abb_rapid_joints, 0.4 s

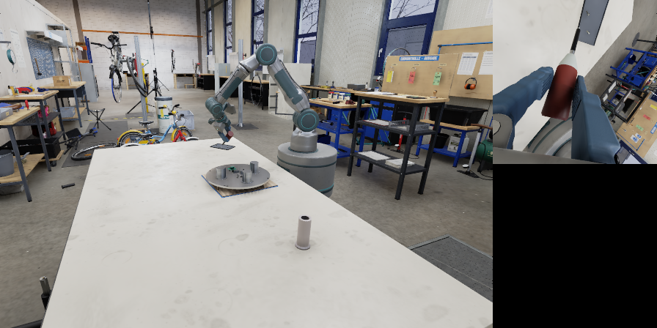R joints 18 29 110 -36 69 -122, 388 -263 137, -50 -41 -76, -63 -43 65, 37. Torso joints 87. Base. Camera 941 1300 530, -37 -87 -33, -92 39 1
MoveAbsJ [18.4,29.4,110.3,-35.8,69.3,-122.2], vmax, fine, tool0;
g_MoveTo 36.6;
Set_torso [86.8];
Set_base [0.0,0.0,0.0];

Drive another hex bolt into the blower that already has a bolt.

MoveAbsJ [10.3,27.4,107.6,-25.2,75.8,-132.7], vmax, fine, tool0;
g_MoveTo 27.5;
